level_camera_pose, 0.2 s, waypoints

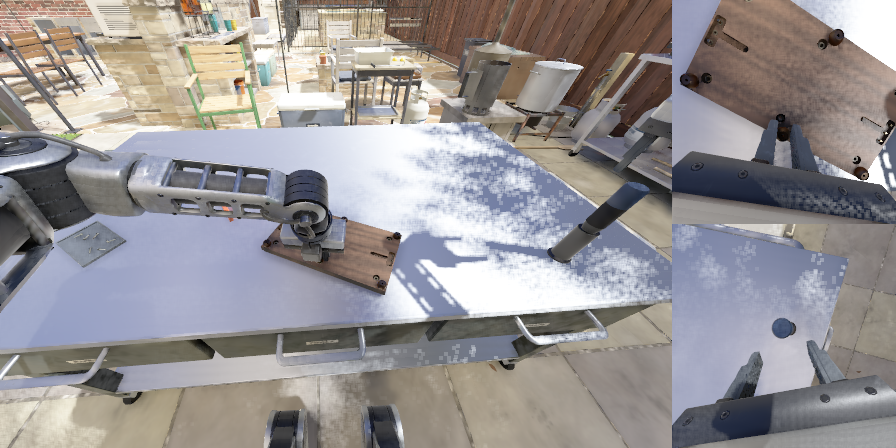R 523 204 320, 24 95 19, 53 3 -85, 62. L -36 396 301, 2 97 26, 99 0 -11, 19. Base. Head -2 45. Camera 450, 0 71 71, 100 0 0
R631551330524595519553503415062 L491599325502597526599500489019 B500500500 E500500

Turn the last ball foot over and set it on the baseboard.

R634554331528594520557500418062 L491599325502597526599500489014
